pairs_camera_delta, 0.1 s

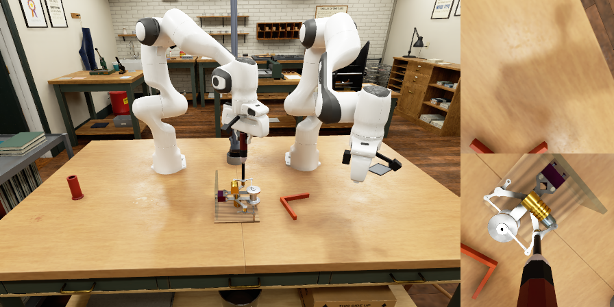R 50 -55 989, 0 90 44, -73 -30 62, 29. L 412 76 856, 2 90 44, -47 39 -79, 14. Camera 674, -1 -90 -43

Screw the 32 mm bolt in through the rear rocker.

R: position x=-1 y=+4 z=+2 rotation rx=-0.4 ry=+0.1 rz=+0.0 grip=-29
